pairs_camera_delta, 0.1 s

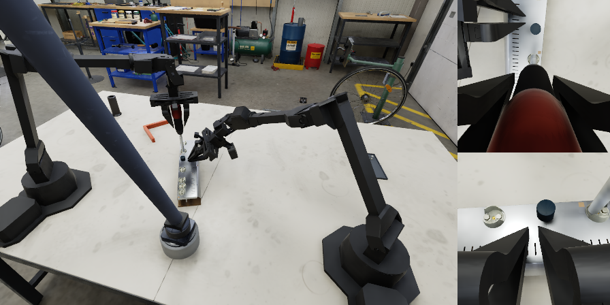R -133 23 827, -71 61 35, -13 -60 79, 8. L -173 -99 801, 2 80 60, -99 10 -11, 35. Camera 571, 1 -80 -60

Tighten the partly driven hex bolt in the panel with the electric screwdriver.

R: position x=+0 y=+0 z=+0 rotation rx=+0.1 ry=+0.0 rz=-0.1 | L: position x=+0 y=+2 z=+2 rotation rx=-0.1 ry=-0.1 rz=+0.2 grip=-11
